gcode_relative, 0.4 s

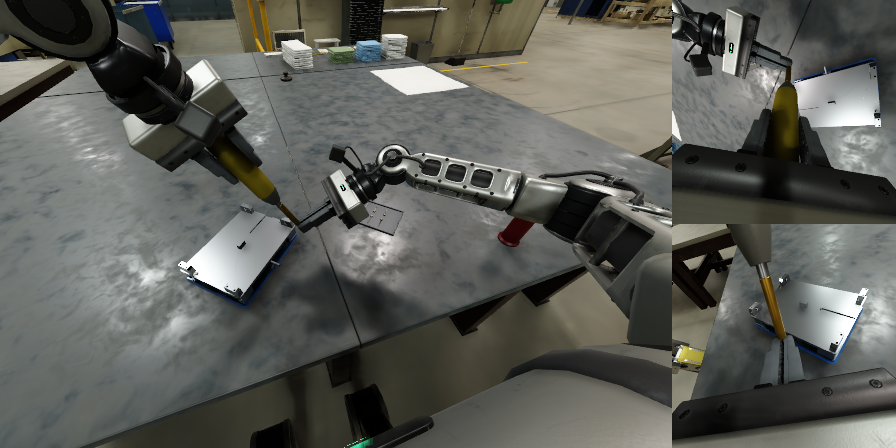R 444 -65 110, -1 87 -49, 100 0 0, 3. L 443 15 264, 29 -35 -89, -18 89 -41, 34. Base. Head -18 47. Camera 116 -25 457, 65 -21 -73, -31 -95 0

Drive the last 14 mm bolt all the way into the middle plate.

T1 G91 G1 X-0.1 Y-3.8 Z-8.5 A0.3 B-0.2 C0.3 S16.9
T2 G91 G1 X0.0 Y0.0 Z0.0 A0.0 B0.0 C0.0 S0.0
